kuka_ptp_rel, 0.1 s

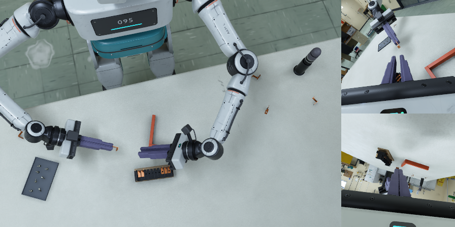R joints 41 70 -62 107 133 -35 -85, 465 -157 95, 31 84 -44, -95 27 -15, 0. L joints 72 24 -83 61 140 -67 -122, 518 -37 121, -23 -86 -45, -73 46 -51, 12. Torso joints 304. Base. Camera 727 7 1278, -27 7 -96, 22 97 1

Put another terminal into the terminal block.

R: PTP_REL {A1 -3.01, A2 -2.66, A3 2.83, A4 -1.20, A5 2.09, A6 1.74, A7 -7.63}
L: PTP_REL {A1 -3.11, A2 -0.52, A3 4.08, A4 -0.39, A5 -0.44, A6 -0.43, A7 0.86}
